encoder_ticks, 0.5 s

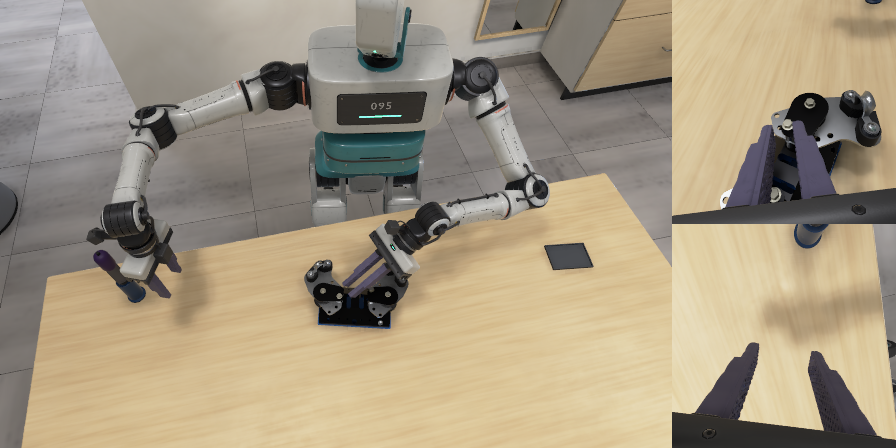R joints 82 71 -69 80 -95 102 -69, 465 -504 183, 0 0 -100, -98 22 0, 55. L joints 50 28 -64 111 53 -54 8, 472 -80 124, 34 -71 -62, -90 -44 1, 20. Torso joints 325. Base. Camera 926 -127 1114, -54 1 -84, 4 100 -1
2976,2851,1263,2957,965,3210,1263,55,2617,2368,1322,3312,2650,1432,2135,20,325,0,0,2048

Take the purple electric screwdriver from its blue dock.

3070,2865,1300,2814,912,3323,1321,62,2700,2484,1370,3347,2836,1260,2124,20,325,0,0,2048
